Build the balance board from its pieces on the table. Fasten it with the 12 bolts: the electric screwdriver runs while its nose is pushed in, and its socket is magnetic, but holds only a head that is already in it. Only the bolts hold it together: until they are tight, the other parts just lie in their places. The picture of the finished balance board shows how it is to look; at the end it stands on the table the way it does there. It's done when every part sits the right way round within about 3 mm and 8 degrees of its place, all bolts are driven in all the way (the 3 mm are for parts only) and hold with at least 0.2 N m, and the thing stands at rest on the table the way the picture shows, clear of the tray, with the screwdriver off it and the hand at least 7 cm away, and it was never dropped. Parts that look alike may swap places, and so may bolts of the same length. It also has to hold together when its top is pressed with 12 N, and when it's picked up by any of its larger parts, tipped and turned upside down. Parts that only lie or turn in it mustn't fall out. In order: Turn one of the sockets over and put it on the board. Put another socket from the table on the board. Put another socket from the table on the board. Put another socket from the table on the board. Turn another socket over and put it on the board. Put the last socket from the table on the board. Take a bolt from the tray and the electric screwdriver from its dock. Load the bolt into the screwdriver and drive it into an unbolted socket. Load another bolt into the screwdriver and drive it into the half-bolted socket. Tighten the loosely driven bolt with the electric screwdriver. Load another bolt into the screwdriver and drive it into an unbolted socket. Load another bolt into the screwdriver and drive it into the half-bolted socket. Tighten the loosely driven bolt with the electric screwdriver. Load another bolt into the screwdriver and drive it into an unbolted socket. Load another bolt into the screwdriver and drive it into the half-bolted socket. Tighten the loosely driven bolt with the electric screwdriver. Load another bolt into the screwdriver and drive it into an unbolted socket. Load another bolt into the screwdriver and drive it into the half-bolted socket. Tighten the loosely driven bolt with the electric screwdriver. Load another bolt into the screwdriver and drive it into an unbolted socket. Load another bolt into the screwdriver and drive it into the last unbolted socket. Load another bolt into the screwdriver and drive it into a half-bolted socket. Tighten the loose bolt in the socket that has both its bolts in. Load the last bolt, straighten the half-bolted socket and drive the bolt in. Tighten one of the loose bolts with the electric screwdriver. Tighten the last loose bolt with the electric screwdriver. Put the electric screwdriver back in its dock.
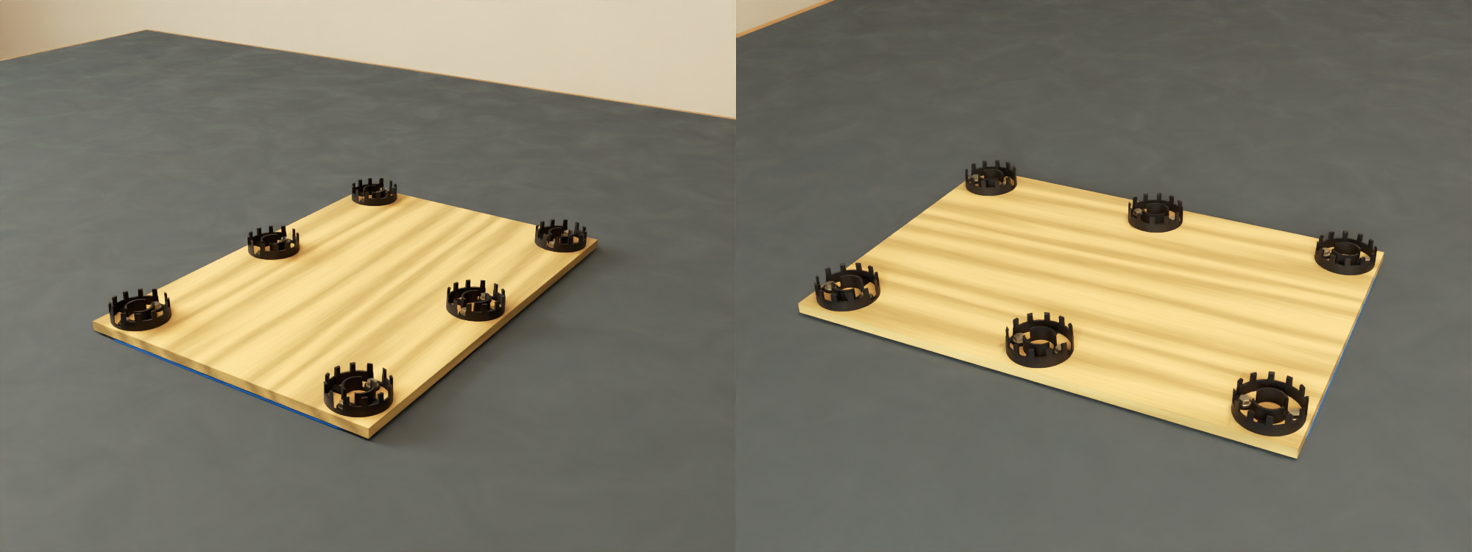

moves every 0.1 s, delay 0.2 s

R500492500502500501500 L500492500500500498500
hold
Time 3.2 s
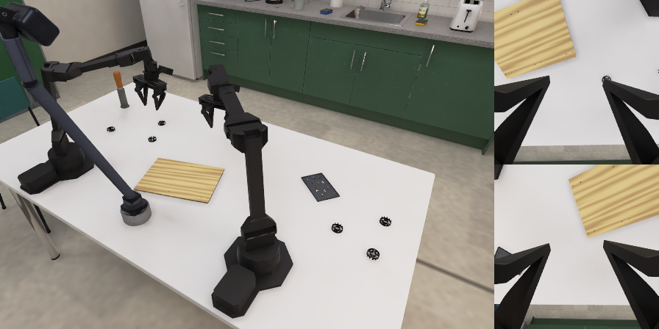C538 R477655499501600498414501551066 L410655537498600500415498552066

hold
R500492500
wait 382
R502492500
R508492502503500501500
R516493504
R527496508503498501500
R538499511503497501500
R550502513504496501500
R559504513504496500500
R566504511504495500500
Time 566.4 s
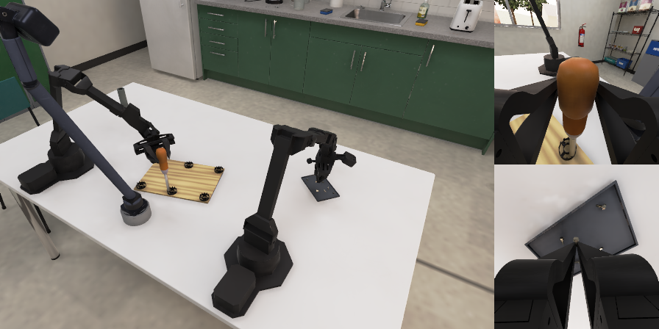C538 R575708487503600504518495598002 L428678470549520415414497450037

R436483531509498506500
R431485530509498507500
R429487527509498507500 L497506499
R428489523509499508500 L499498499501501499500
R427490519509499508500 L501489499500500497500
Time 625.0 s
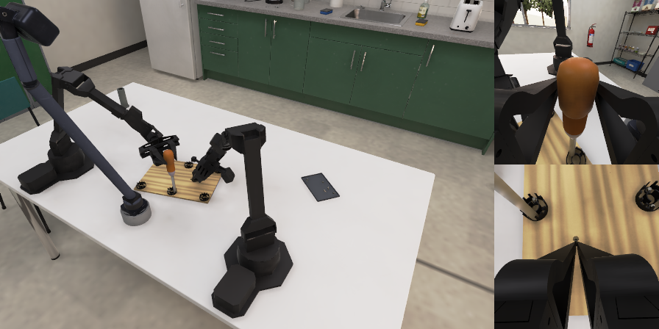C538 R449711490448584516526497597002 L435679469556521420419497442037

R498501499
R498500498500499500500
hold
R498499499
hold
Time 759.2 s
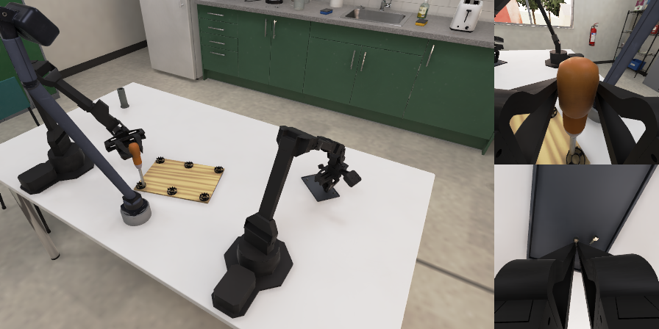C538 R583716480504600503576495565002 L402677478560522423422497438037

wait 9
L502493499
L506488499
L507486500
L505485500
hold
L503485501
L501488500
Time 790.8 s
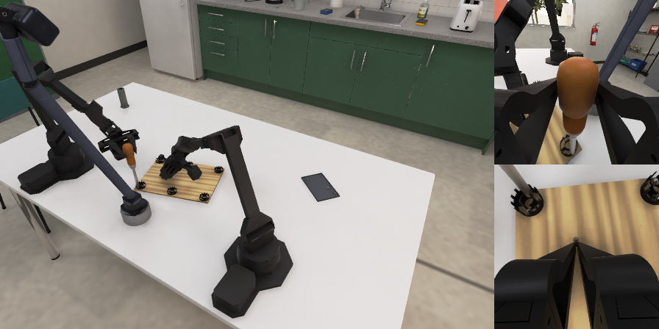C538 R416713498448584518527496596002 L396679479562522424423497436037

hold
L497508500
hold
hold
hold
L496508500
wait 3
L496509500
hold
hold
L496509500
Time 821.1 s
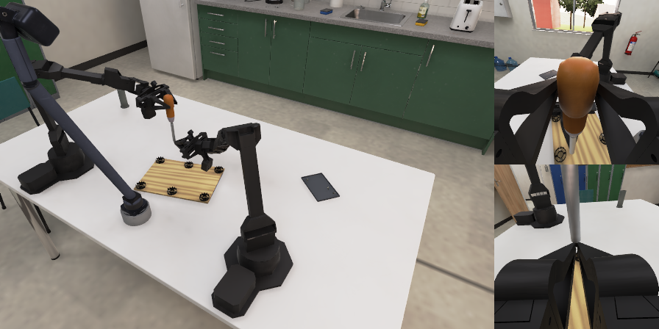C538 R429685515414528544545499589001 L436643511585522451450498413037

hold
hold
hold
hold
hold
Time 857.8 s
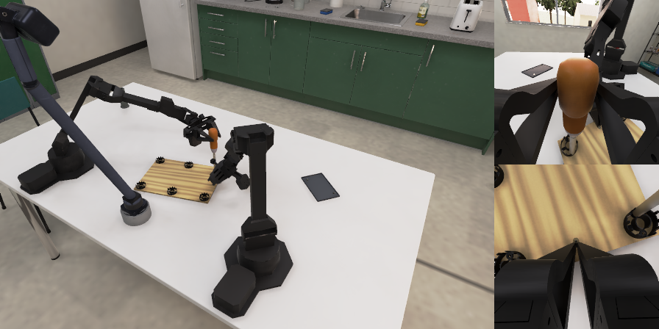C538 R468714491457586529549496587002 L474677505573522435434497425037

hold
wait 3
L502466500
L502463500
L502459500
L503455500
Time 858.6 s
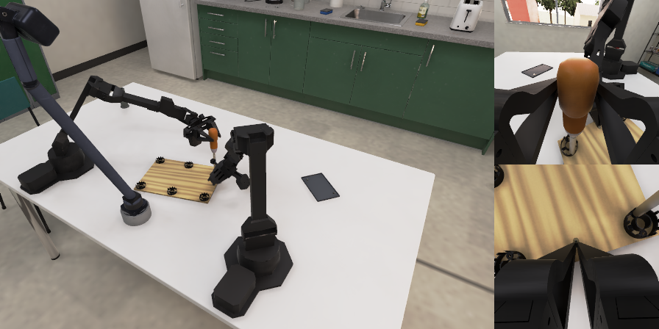C538 R468714491457586528549496587002 L474677505572522435434497425037

L503450500500499492500
L503444501499499492500
L503442501
L502443500
L501447500
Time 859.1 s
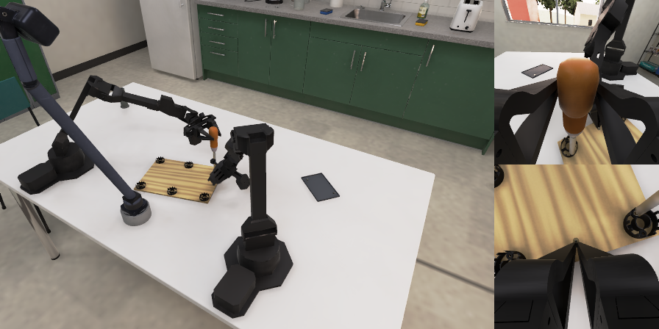C538 R468714491457586528549496587002 L475675505573522435434497425037

hold
hold
hold
hold
hold
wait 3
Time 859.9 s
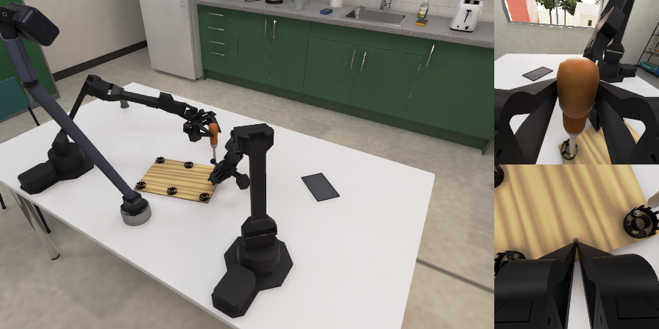C538 R468714491457586528549496587002 L475671505573522435434497425037

hold
hold
hold
hold
hold
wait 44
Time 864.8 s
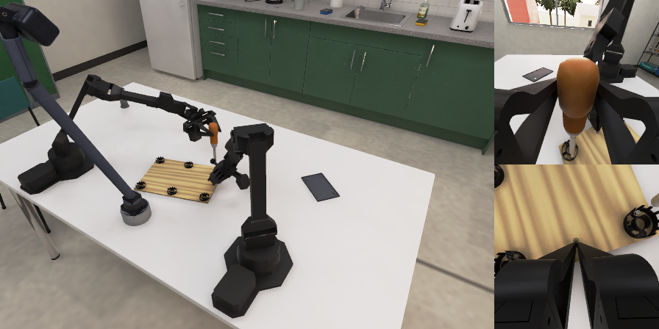C538 R468714491457586528549496587002 L475671505573522435434498425037

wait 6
R499494501501500500500 L500458500499500492500
R500487503502501501500 L499454500
R500479505503501502500 L495447499498502491500
R498471507504500504500 L490437498498505491500
R493465509505499506500 L481426496497509490500
R486463511505498510500 L474417496497512490500
R475465512505496514500 L465413496497515490500
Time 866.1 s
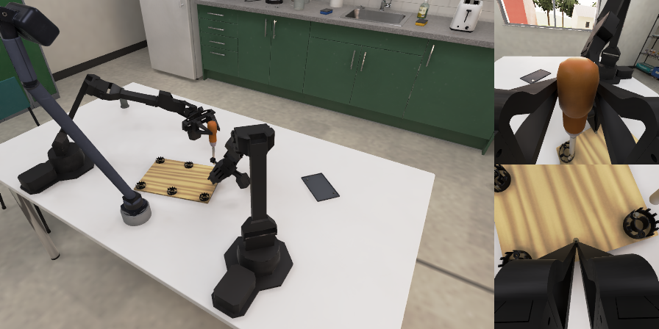C538 R468710491455585528548497588002 L473666504570520431430496428037

R465469512504495517500 L458412495498518490500
R459471516505495521500 L450416495499520491500
R454473518506495523500 L445420497500521492500
R452471521508496524500 L440425499501521493500
R453467524509498524500 L438430500502521494500
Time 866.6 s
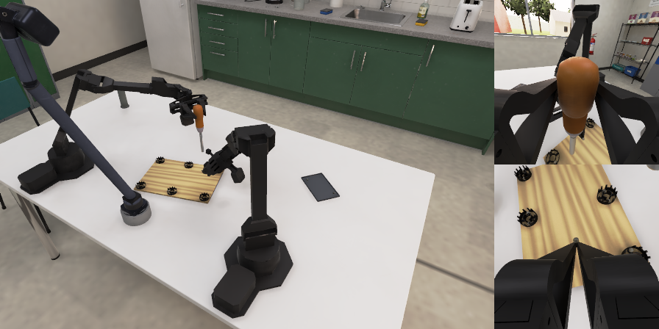C538 R457702494437573527542503591002 L458647501552516416415496447037

R457464527511500524500 L439441502503519496500
R460462529512501524500 L443453504503517497500
R464462530513502523500 L451465505504514497500
R468462531513504521500 L461475507503511497500
R471465531512504518500 L473488507502507498500
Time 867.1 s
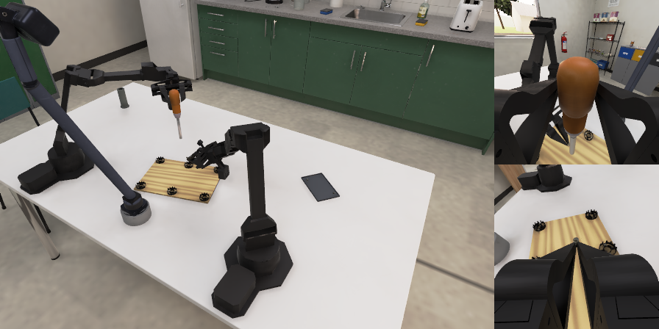C538 R441692503419547534540503592002 L438634502529519406405495470037

R472469530511504515500 L485499507501504499500
R473474526509503511500 L492502505500502498500
R475479520 L495500503
R479483514504502505500 L497497502
R484486509
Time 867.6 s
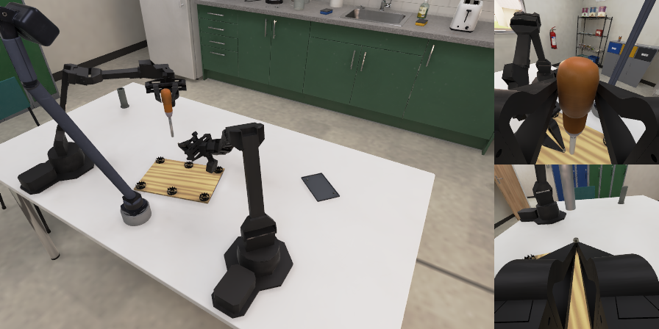C538 R433684512414529542544500590002 L433637505522521405403494476037

R489488507
R492489505502500502500
hold
hold
hold
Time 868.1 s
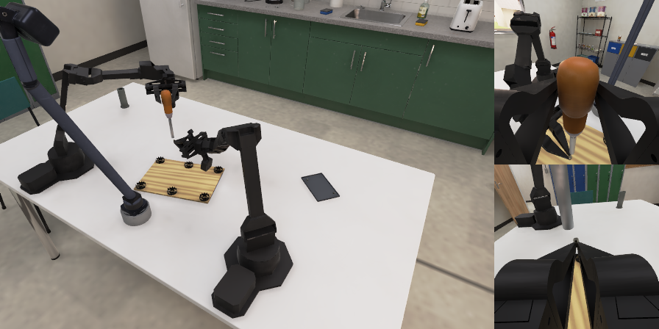C538 R429683515414527544546500589002 L433638505522521405403494477037

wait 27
L498491501
hold
L498493502
L498495503
L498497504
L498498504
L499498505
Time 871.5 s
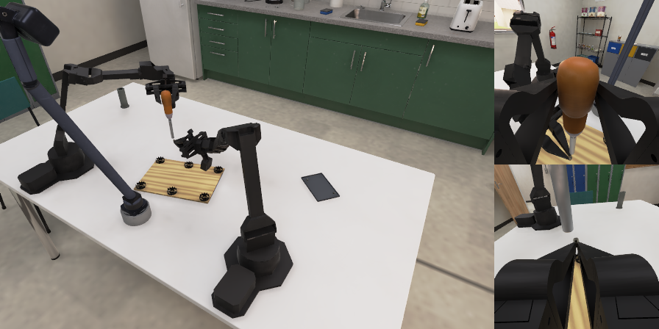C538 R429683515414527544546500589002 L433639505521521405403494477037

L499498505
L499498504
L499498503
L499497501
hold
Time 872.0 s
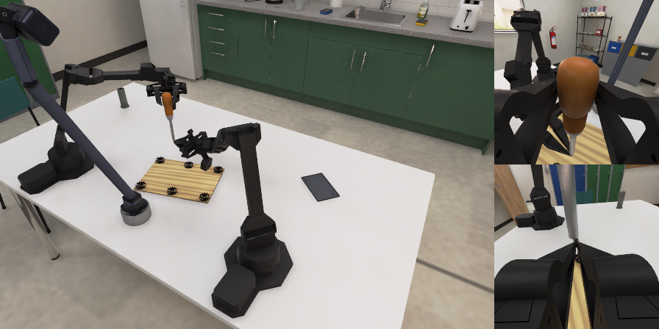C538 R429683515414527544546500589002 L433641507522521405403494477037

L499495500
hold
hold
L499494499
hold
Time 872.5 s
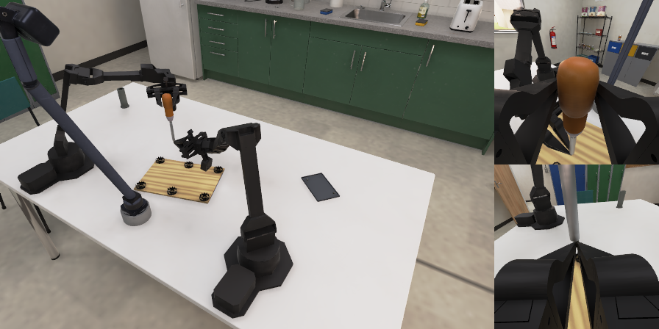C538 R429684515414527544546500589002 L433642507521521405403494477037

hold
L499493499500500498500
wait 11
L500492500
L500491501
L501491502
L502491503
L502491504
hold
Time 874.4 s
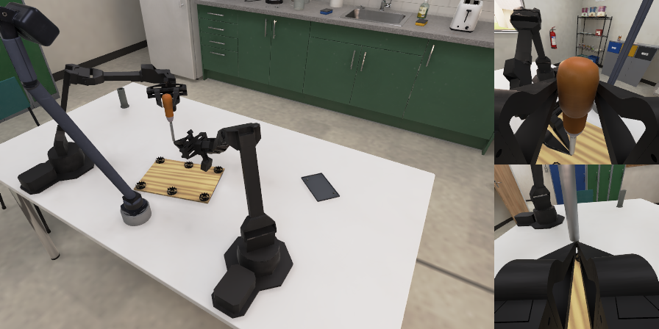C538 R429684515414528544545500589002 L433643507521521404403494477037

hold
L501490504
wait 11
L500490503
L499491504
hold
L498491504
L497492505
hold
hold
R496485501
hold
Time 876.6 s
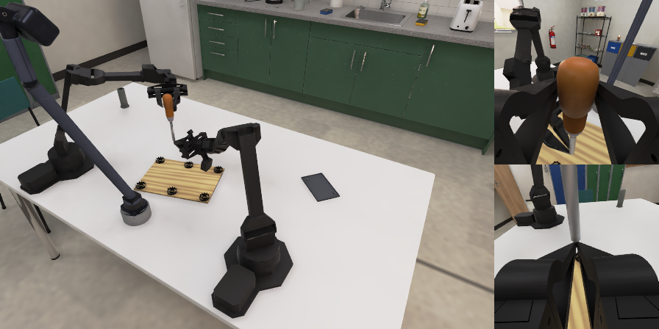C538 R429684515414528544546500589002 L433643507521521404403493478037

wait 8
L497490504500498497500
L497488503500495496500
L497488502500491496500
L498487502501486496500
L498487501501483496500
L498487499501480496500
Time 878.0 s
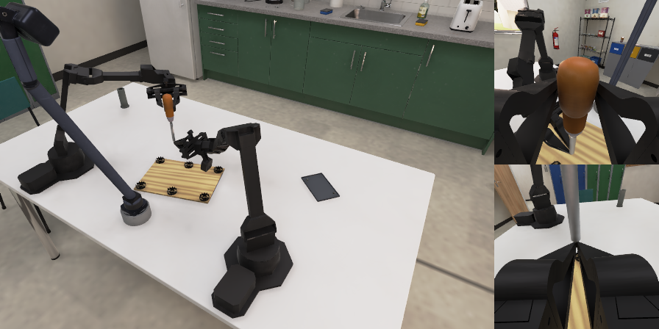C538 R429685515414528544546500589002 L433643508527520406405494471037

L498488499501479495500
L498488499501478495500
L499488499501478495500
L499488499501478495500
L499488500501478496500
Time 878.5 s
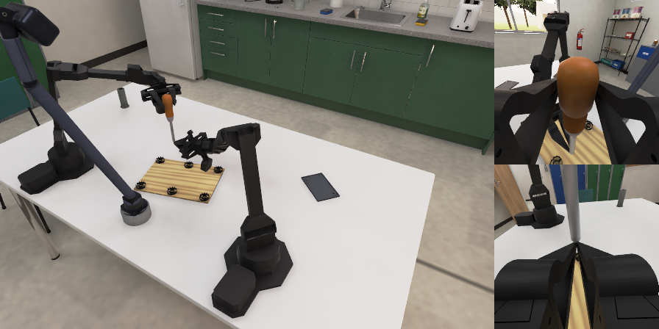C538 R429685515414528544545500589001 L434643508553521418416496445037

L499488500501478495500
L499488500500478495500
L499487500500478495500
L499487501500478495500
L499487500500478495500
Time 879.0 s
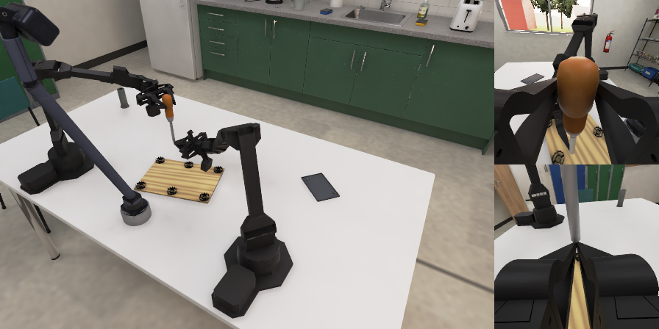C538 R429685515415528544546500589001 L435643510575520437437498423037

L498487500500478496500
L498487500500479496500
L496488499500482497500
L496489499500487497500
L496490498500492498500
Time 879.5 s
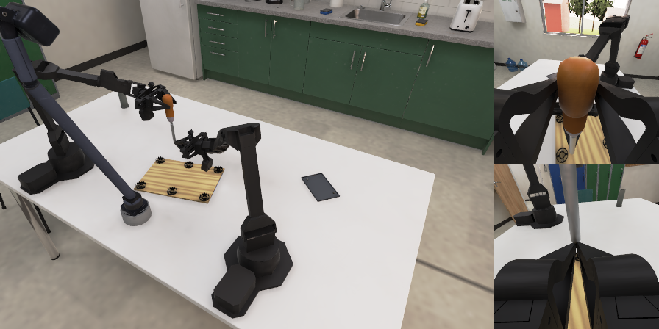C538 R429685515415528544546500589002 L435642511590519460459500409037

L496490498
L496490498499498498500
hold
hold
hold
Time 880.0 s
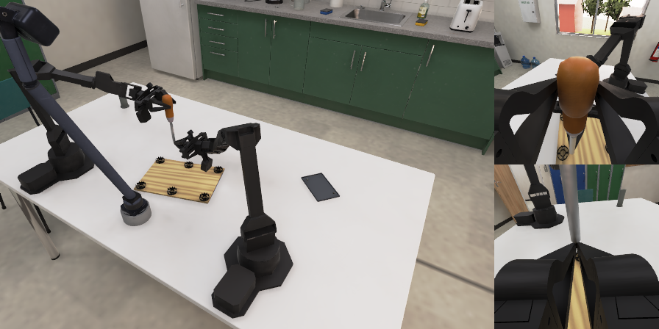C538 R429685515415528544546500589002 L435642512593519469469500405037

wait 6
L497490497
L500489498500503497500
L502490499500506497500
L503490498499511498500
L504490498499516498500
L502491496499520499500
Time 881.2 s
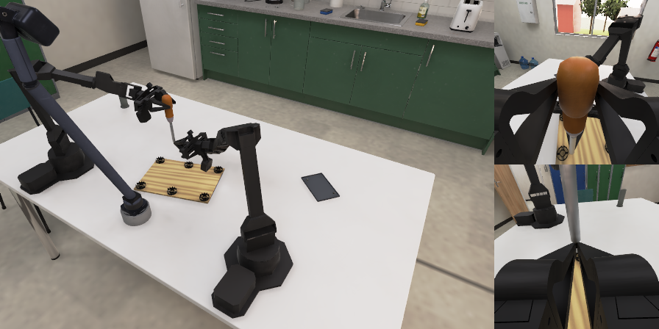C538 R429685515415528544546500589002 L435643511592519467466500406037

L501492495500522499500
L500492494500523499500
L500492495500523499500
L499493495500523500500
L499493495499523500500
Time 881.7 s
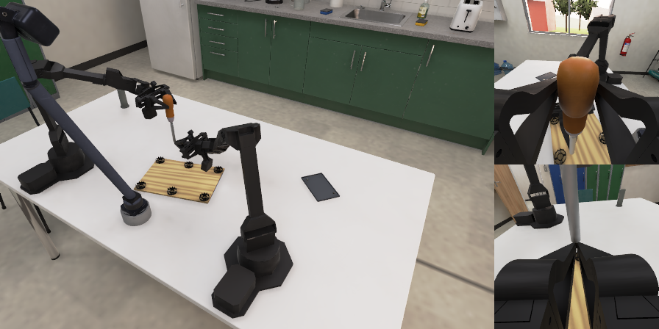C538 R429685515415528544546500589001 L435643510578520441440498420037

L498492496499523500500
L498491496499523499500
L498491496500523499500
L498491496500522499500
L498490497500522499500
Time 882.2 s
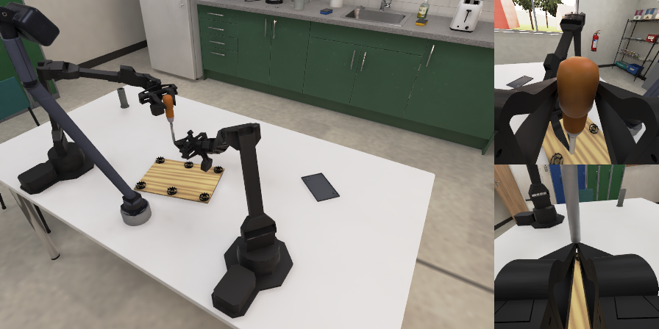C538 R429685515414528544546500589001 L434644509559521422421495439037

L498490497500522499500
L498490496500522499500
L498490495500521499500
L498491495500517499500
L498491496500512498500
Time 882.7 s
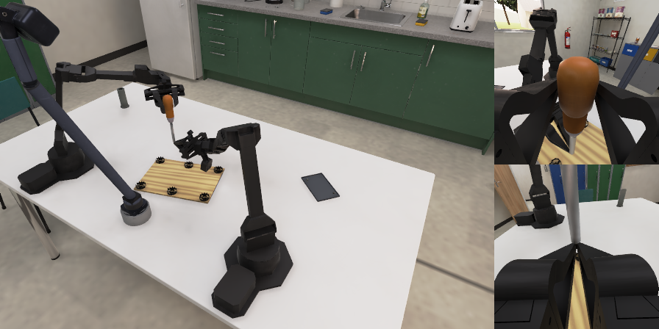C538 R429685515414528544546500589001 L433644507530521407406493468037

L498492497500507498500
hold
hold
hold
hold
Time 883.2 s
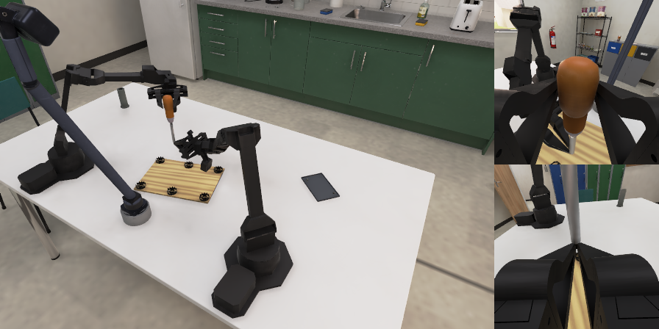C538 R429685515414528544545500589002 L433644507521521404403493478037

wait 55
R497483502503500503514
hold
hold
hold
hold
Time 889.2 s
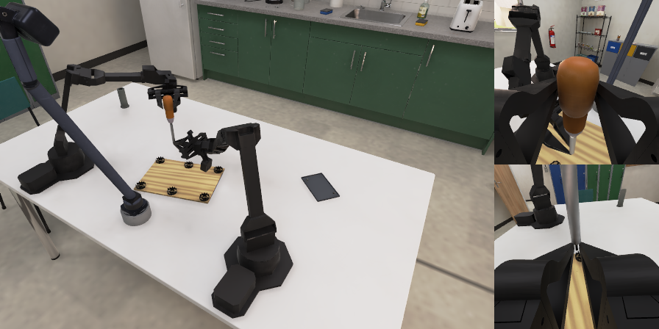C538 R429685515414527544546501589015 L433645507520521404403493478037

hold
R499484501
R503483499
R510483496504500501500
R518485493505499500500
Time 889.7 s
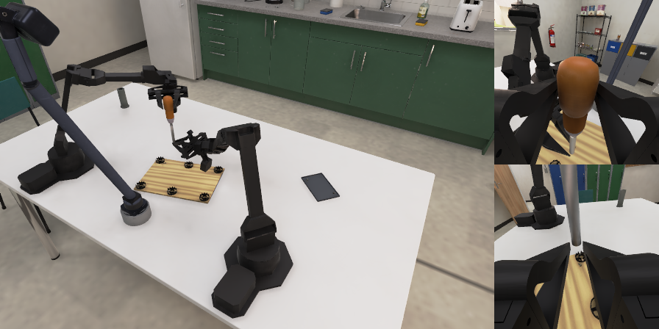C538 R428684515414527544546501589016 L433645507520522404403493478037

R525485492506499499500
R529485493509498498500
R528486493511497496500
R525486495515495494500
R521486498518494492500
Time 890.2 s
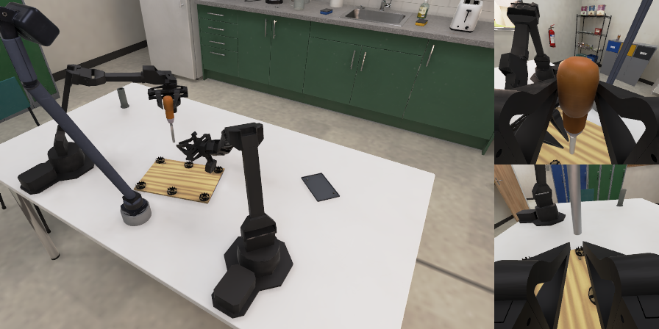C538 R434685512414528543544498590016 L433645507520522404403493478037

R516485503522492490500
R514484506524492489500
R513485507524491489500
R513484508524491489500
R514485509524490488500
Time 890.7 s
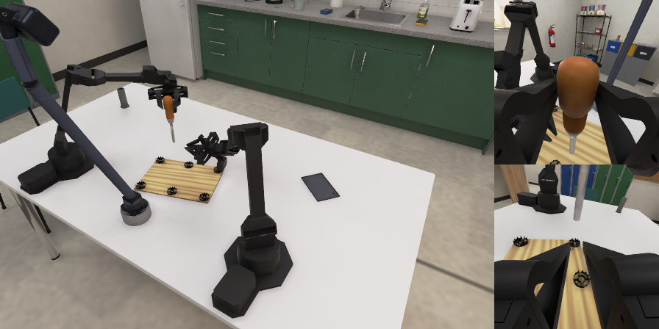C538 R442687511414532541532472590016 L433645507520522404403492478037

R514488509524490488503
R515490509524490488500
R516492508523490488496
R516494507522490488500
R516495507521490487500
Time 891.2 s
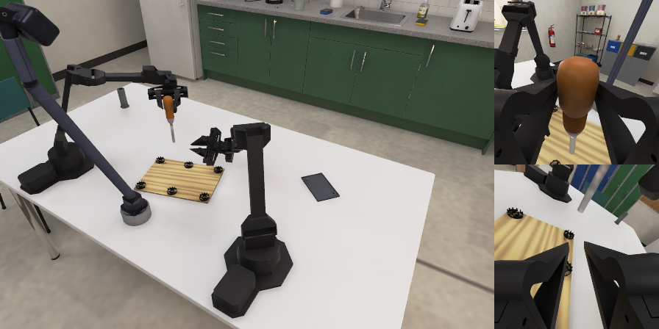C538 R447687512415536538512443581019 L433645507520522404403492478037

R516496507521489487500
R516496508521489487500
R517496508521489488500
R518496508521489488500
R519496508521488488503
